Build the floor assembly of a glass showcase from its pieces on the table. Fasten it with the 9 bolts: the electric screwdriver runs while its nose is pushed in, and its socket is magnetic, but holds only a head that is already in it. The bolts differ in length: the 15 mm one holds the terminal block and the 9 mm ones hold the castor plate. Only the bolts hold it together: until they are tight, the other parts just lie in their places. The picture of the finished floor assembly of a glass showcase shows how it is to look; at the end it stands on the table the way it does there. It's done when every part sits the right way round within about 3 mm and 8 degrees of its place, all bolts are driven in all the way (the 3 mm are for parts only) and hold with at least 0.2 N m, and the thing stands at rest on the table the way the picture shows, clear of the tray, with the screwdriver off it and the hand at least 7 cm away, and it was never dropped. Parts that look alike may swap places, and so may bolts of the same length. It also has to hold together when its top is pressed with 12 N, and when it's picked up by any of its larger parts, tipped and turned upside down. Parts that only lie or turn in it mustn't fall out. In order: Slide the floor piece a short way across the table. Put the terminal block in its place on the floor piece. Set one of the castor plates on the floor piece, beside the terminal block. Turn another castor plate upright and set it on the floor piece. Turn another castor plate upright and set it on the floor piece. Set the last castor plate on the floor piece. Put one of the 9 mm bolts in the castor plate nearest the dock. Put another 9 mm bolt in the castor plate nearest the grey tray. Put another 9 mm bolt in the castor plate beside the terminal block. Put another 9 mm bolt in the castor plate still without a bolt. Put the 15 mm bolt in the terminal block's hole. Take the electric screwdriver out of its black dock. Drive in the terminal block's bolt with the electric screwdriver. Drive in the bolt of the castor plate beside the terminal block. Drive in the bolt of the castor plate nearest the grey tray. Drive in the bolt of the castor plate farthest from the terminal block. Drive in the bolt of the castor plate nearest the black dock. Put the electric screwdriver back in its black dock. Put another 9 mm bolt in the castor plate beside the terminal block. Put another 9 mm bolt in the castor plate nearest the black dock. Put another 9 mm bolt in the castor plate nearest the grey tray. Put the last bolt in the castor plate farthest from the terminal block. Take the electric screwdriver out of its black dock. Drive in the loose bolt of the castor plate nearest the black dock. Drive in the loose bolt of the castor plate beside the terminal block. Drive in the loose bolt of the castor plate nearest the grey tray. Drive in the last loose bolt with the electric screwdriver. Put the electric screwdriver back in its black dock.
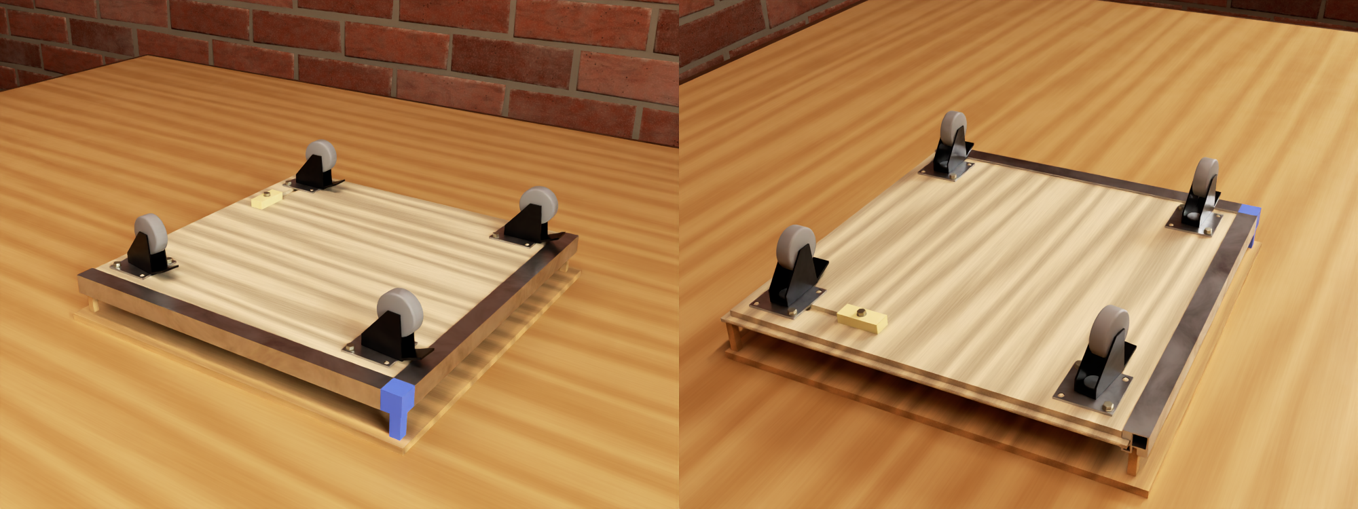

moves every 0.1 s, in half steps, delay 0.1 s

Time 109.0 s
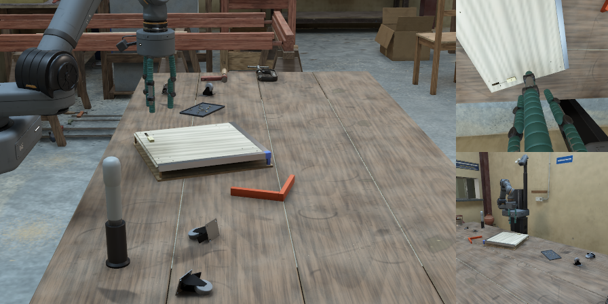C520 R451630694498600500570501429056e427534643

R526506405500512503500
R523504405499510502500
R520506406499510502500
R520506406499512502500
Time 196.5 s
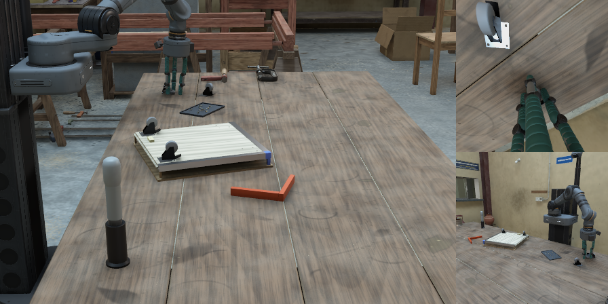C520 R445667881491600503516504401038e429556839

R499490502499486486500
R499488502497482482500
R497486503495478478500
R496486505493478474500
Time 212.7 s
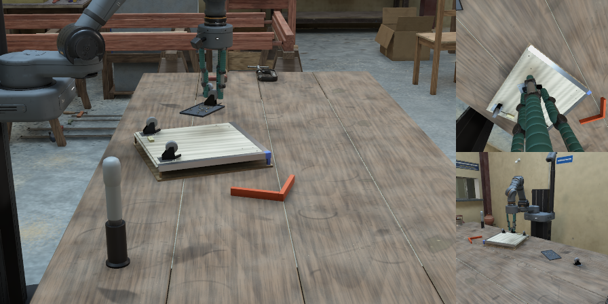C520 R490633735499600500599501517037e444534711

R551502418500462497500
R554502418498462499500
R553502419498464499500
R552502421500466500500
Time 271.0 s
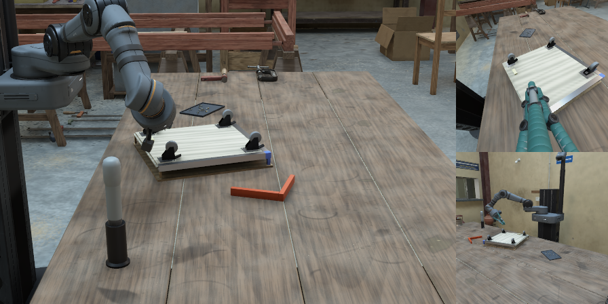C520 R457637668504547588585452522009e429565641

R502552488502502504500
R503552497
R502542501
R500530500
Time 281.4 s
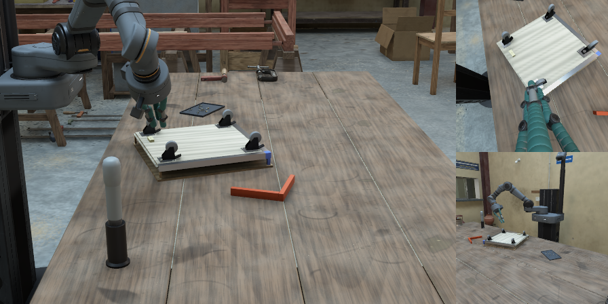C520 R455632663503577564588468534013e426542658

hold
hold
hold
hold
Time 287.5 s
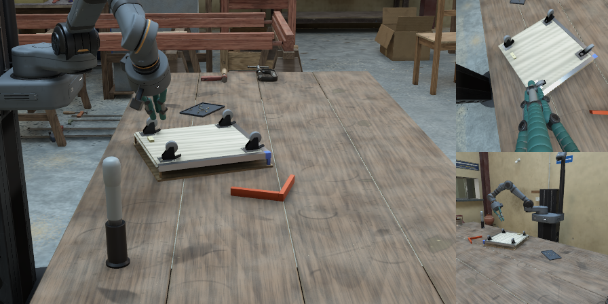C520 R455626663503577564588468534013e424539660

R502432520498494496500
R503444534498490493500
R505462551496482489505
R505482566494476485500
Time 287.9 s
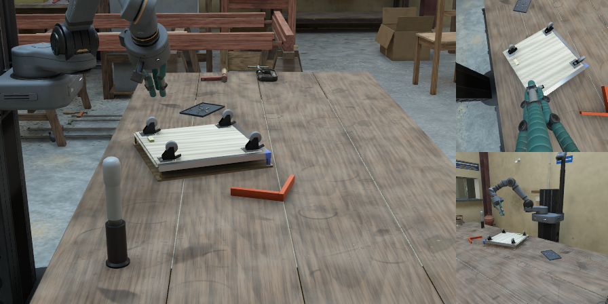C520 R455613666504578562586466537013e421532667

R508500582491472482500
R509514590488470480497e491468578
R510522596488468480500
R510520596488466480500
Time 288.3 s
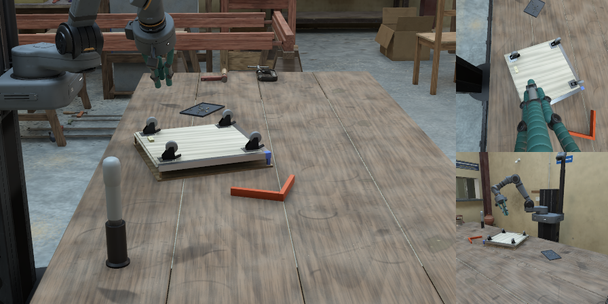C520 R457611684503582557571458557017e420525683

R511520594488466480500
R511520594488466480500
R511520594487466481500
R511520597488464483500
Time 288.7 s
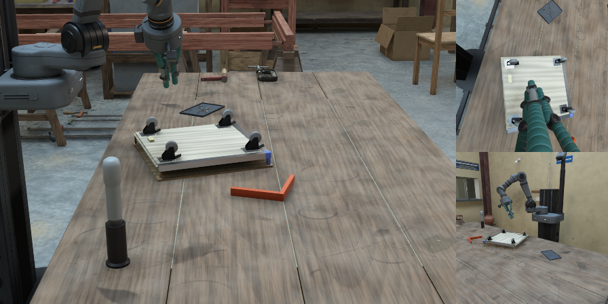C520 R459616706502587549546455577015e418520701

R511520597488464483500
R513518595488464483500
R514518594487464484500
R514520594489464486500
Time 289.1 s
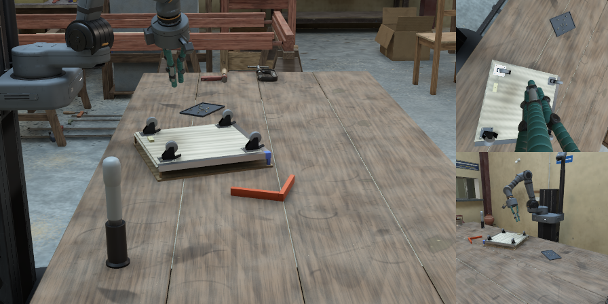C520 R461620725502591542521459589015e416519717

R513520595489464486500
R510518596489464486500
R509518597489462488500
R510520598489462488500
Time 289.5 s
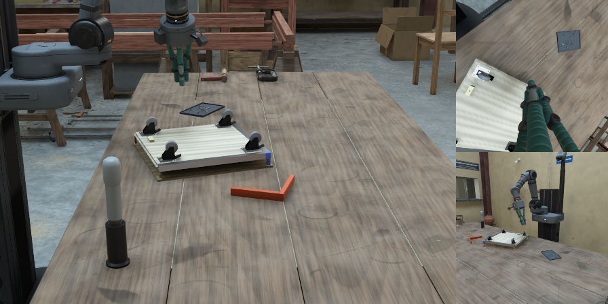C520 R464625748501595532487468594015e417519730

R513522595489462488500
R511520594489462488500
R511518594490462490500
R511518594489462491500
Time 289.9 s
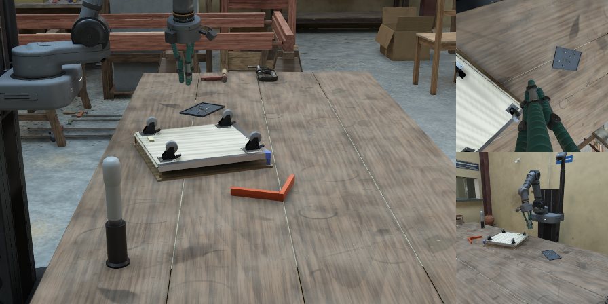C520 R466630770500597524457479588015e421521744

R514520594489462491500
R513522595489462491500
R511522597489460494500
R510520598489460494500
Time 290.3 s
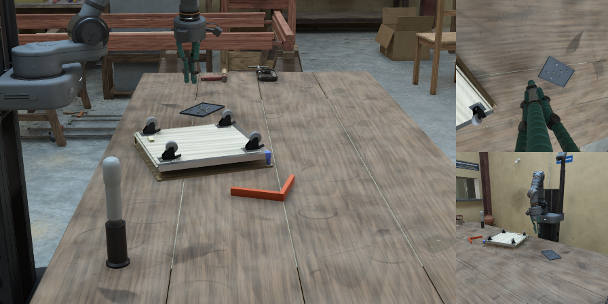C520 R468635791500599515432489573015e426525760

R510522598491462495500
R510522596490462497500
R509528587490464497500
R508536576493470496500
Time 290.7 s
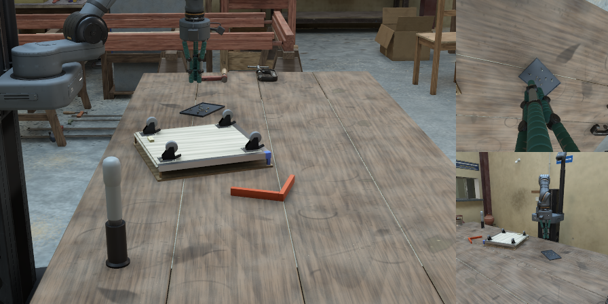C520 R470640812498600505413496549015e431535778

R507546558496476499500
R507556539498484499500
R507562523500490497500
R502562510501496498500
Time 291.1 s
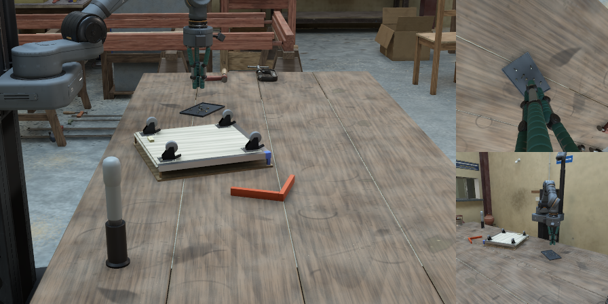C520 R472650826498600500405499532015e435547791

R500556500
R501544496
R503528497
R501516498
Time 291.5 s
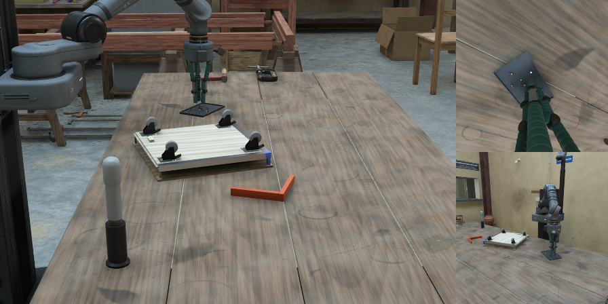C520 R472662827499600500405499530015e437554794

hold
R500502500
hold
hold
hold
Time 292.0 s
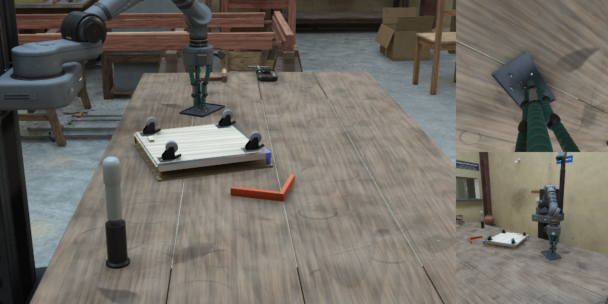C520 R472664827499600500405499530015e438555795

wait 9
R500496497
R500490497
R498482499
R498474499
R497472497
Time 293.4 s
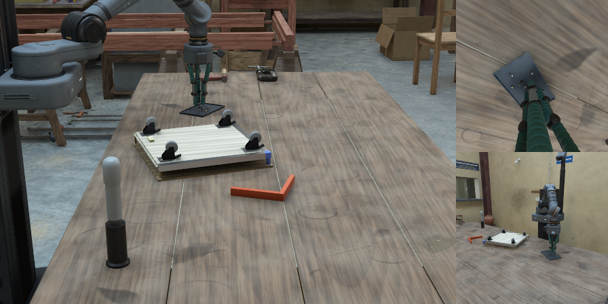C520 R472662826499600500405499530015e437553794

R497474495
R498480496
R500486500
hold
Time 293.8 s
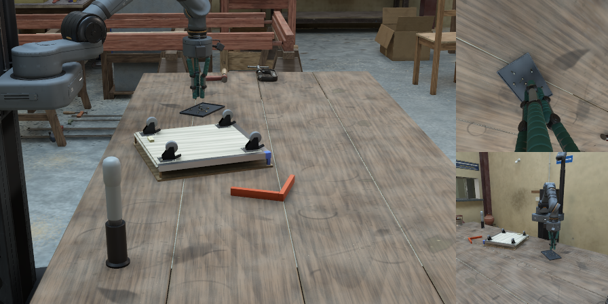C520 R471657826499600500405499530015e436550792

hold
hold
hold
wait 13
R499500502500506500500
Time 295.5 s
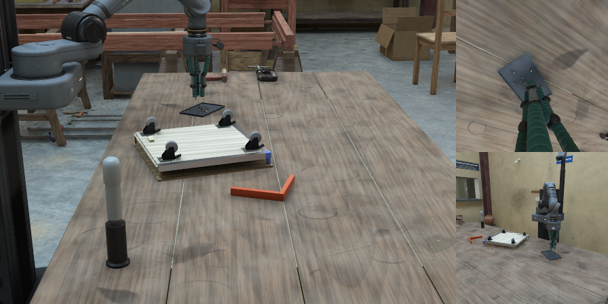C520 R471656826499600500405499530015e436549792

R497500503502512501500
R497500503503522503500
R499500504503530503500
R498500506504532501500
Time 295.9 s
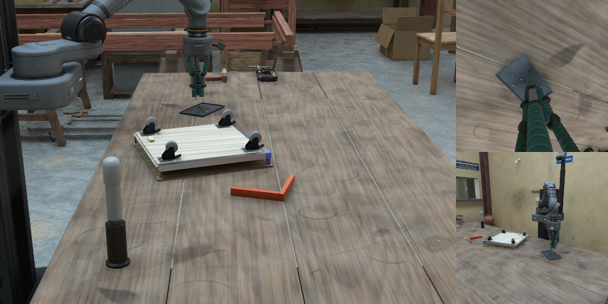C520 R471656826498600502409497542015e436549792

R495502506504530501500
R496508505503524503500
R500514503502516501500
R502520501502508501500
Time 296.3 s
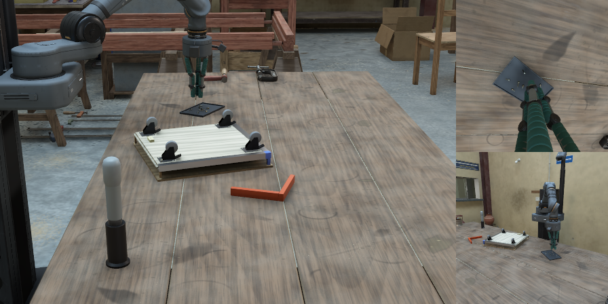C520 R470657828497600505420495560015e436549792

R500524500
R500524500
R500522500
R500516500
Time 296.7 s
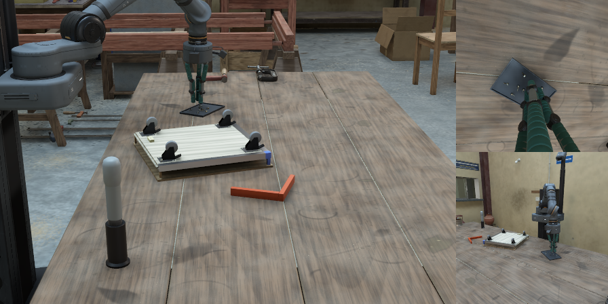C520 R470662828497600505421495561015e437552793

R500510500
R500506500
hold
hold
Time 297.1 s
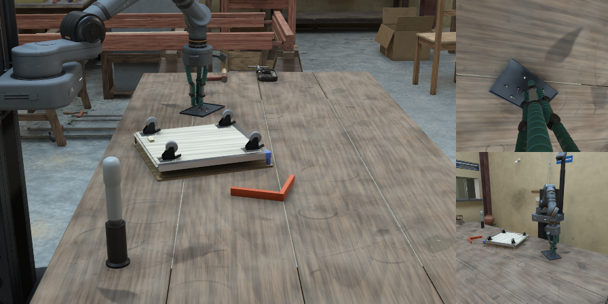C520 R470664828497600505421495561015e438553793

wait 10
R500502500
R500504500500498500500
R500506500500496500500
R499508502500496500500
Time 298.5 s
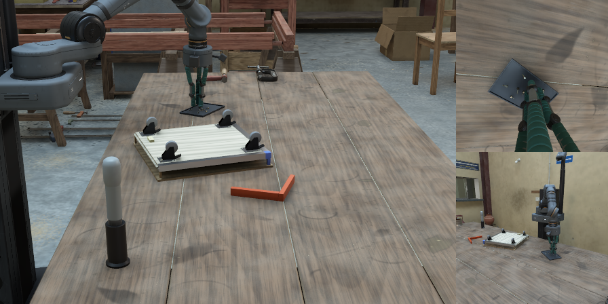C520 R470665828497600505420495560015e438554794

R499506502
R499506502
R500506500
R500506500
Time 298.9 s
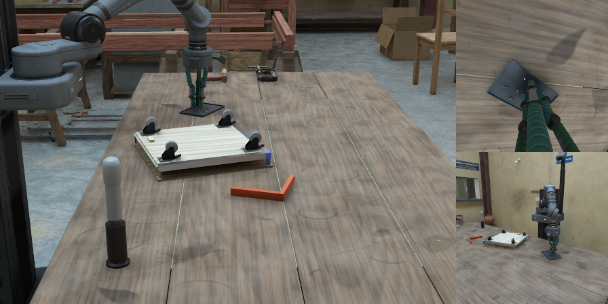C520 R470666828497600505420495559015e438555794

R500506500
R500506500
R500506500
R500500500
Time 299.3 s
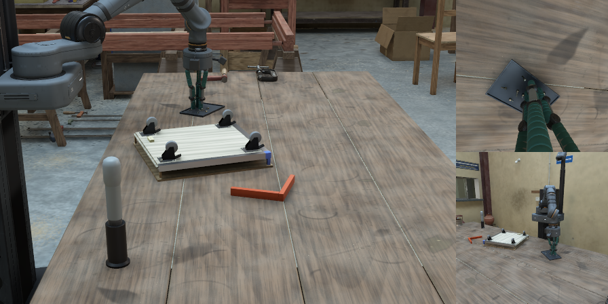C520 R470667828497600505420495559014e438555794

hold
hold
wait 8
R500500500500500500496
hold
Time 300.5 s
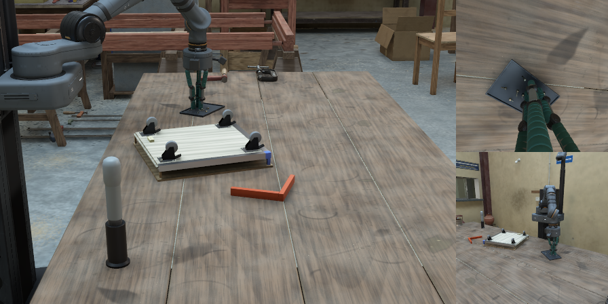C520 R470667828497600505420495559015e438555794

R500500500500500500494
hold
hold
hold
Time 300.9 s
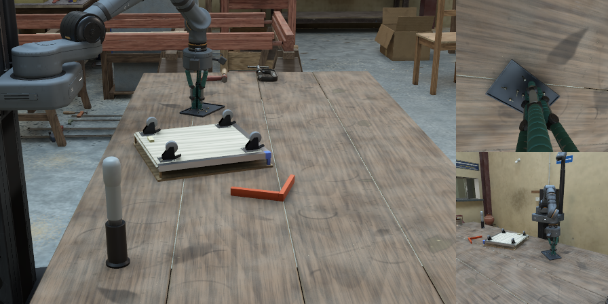C520 R470667828497600505420495559009e438555794

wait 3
R500496500
R500490500
R500484500
R500474500
R499464502
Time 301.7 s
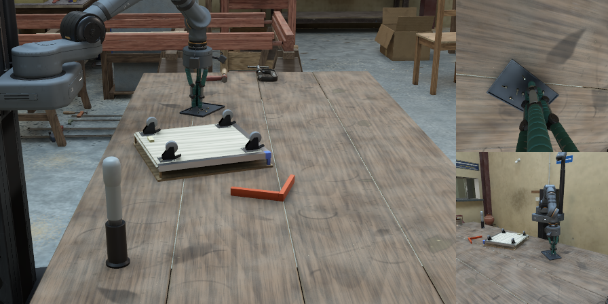C520 R470665828497600505420495559009e438554794

R499452502
R500442503
R500434500
R500430497
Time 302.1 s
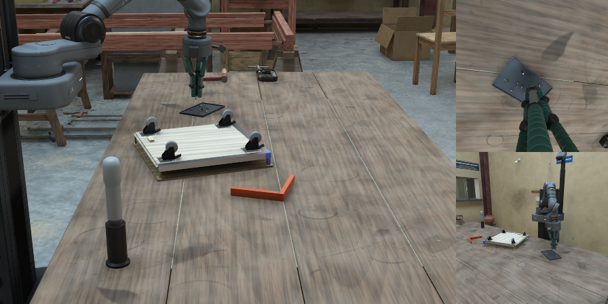C520 R470655828497600505420495559009e435548792

R500430497
R500438500
R500458500
R500482500
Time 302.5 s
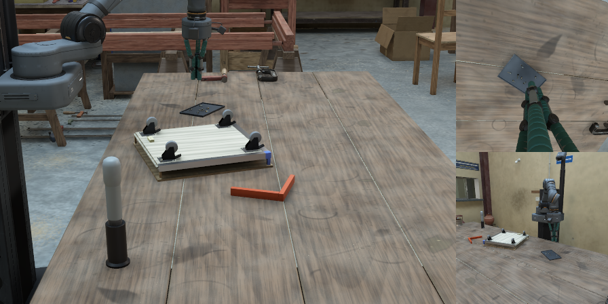C520 R470640828497600505419495559009e432542788

hold
hold
hold
hold
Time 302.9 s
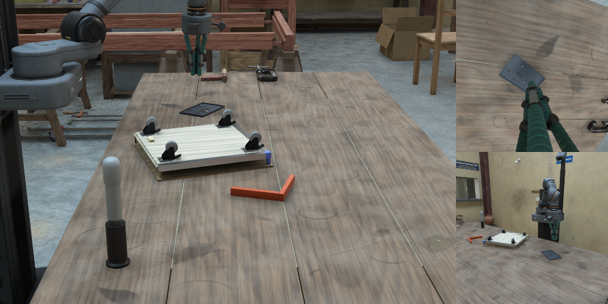C520 R470637828497600505419495559009e431541788

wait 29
B500497500
B500490500
B500481500
R501498496 B500472500
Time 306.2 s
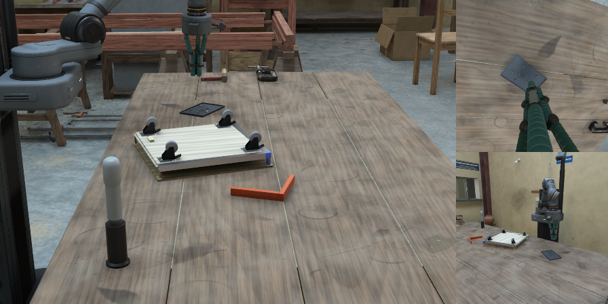C520 R470638826497600505419495559009e431541786

B500463500
B499455500
B499448500
B500442500
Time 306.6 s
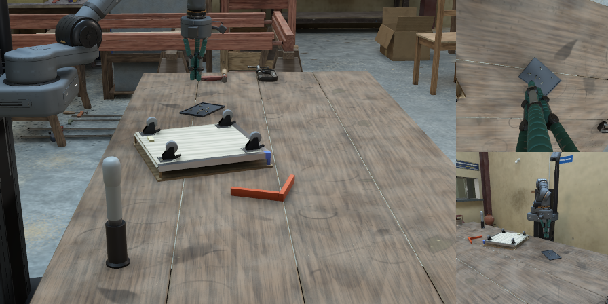C520 R470637808497600505419495559009e432541770

B499438500
B499435500
B500434500
B499433500
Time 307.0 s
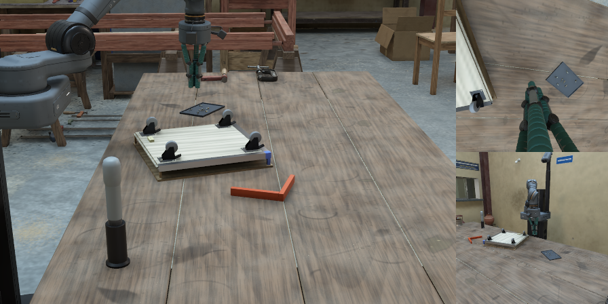C520 R471637783497600505419495559009e432541743

B499434500
B500436500
B499440500
B499444500
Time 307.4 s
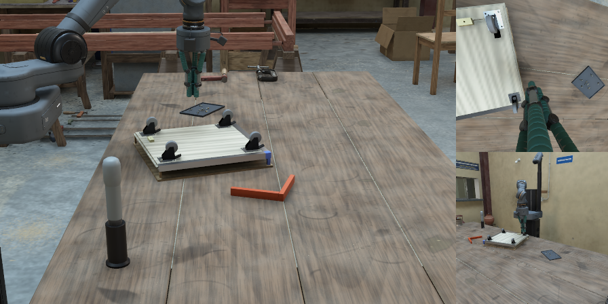C520 R472637750497600505419494559009e433541714

B500450500
B499457500
B499466500
B500474500
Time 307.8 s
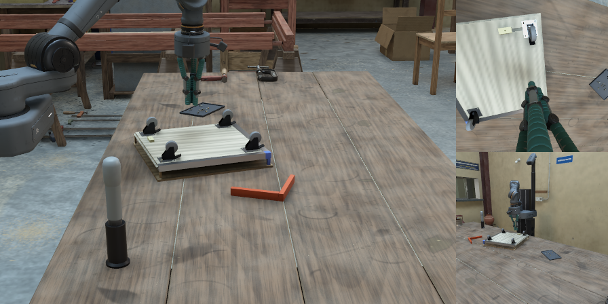C520 R472637729497600505419494559009e433541691

B500483500
hold
hold
hold
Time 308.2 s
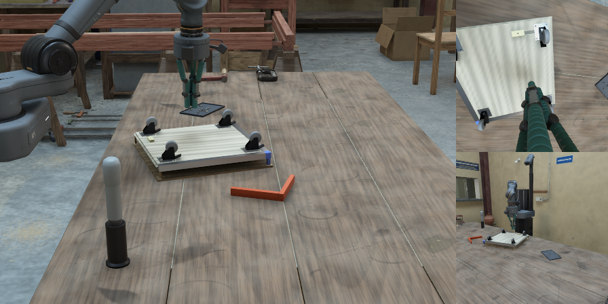C520 R472637723497600505419494559009e433541683

hold
hold
hold
hold
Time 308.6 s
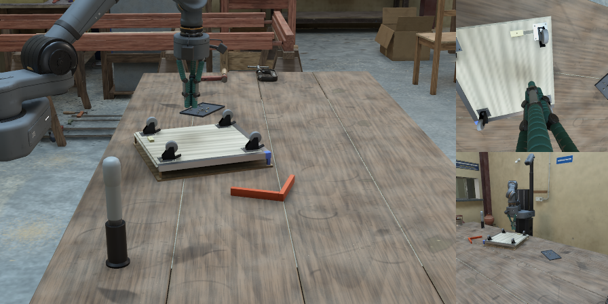C520 R472637724497600505419495559009e433541683

hold
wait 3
R500500500500498500500
R502500501503492500500
R502500501504486498500
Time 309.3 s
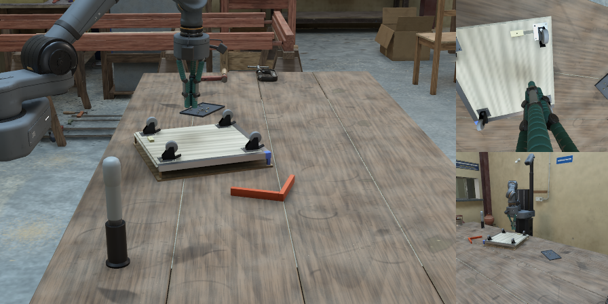C520 R472637724497600505419495558009e433541683

R503498503507474498500
R505498507510462498500
R509498508512452494500
R509498508515444491500
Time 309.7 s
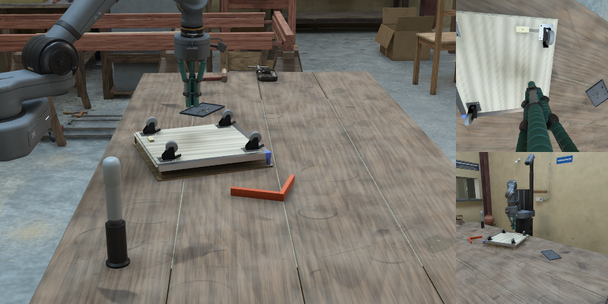C520 R473637724497599510409493541009e434541681

R509498508516438490500
R511498506516436487500
R512498507517436485500
R512498507517436483500
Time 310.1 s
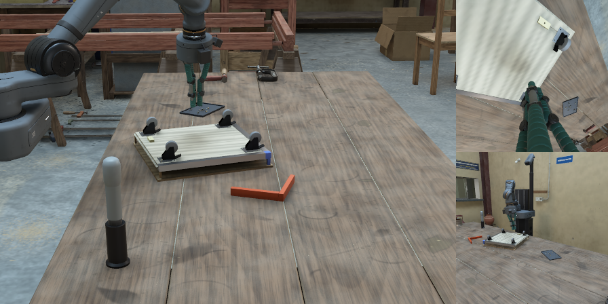C520 R475637726498598520400499496009e436539677

R511498506515436481500
R509496508516436480500
R511496509518436478500
R512498507516438477500
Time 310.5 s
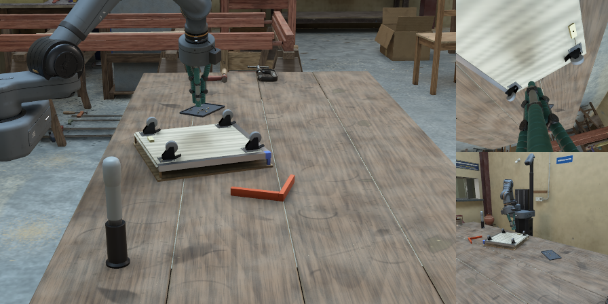C520 R477636728499595530412513455009e438538671

R511498506516440474500
R511498509516440471500
R512496507516440471500
R512498507515440469500
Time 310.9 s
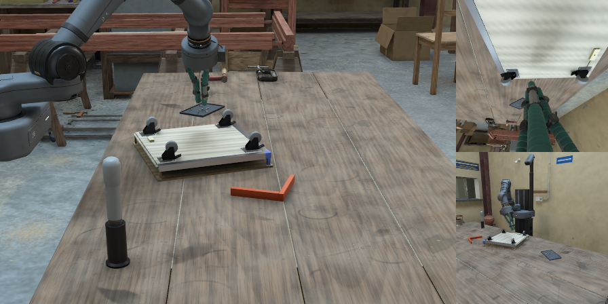C520 R480636730501590543451538421009e441538666

R512498507517442467500
R509498508515444466500
R511498509515444463500
R510498510515444463500
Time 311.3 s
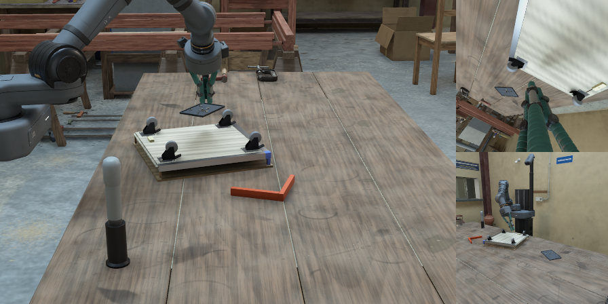C520 R483635731501585553500553415009e444540660

R511498509516446461500
R512496507516448459500
R512498507515448456500
R510498510515450456500
